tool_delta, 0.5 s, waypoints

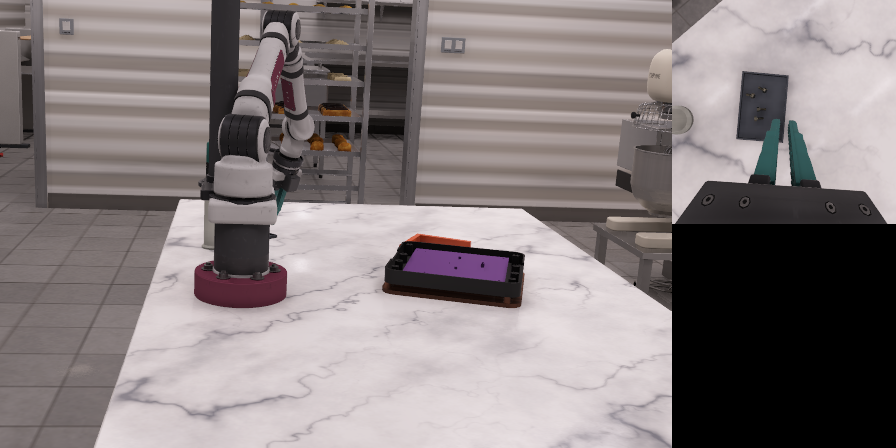R -135 460 2031, -26 94 23, 67 0 74, 12. Camera 498, 1 22 97, 100 -5 0

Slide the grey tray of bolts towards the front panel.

R494500518
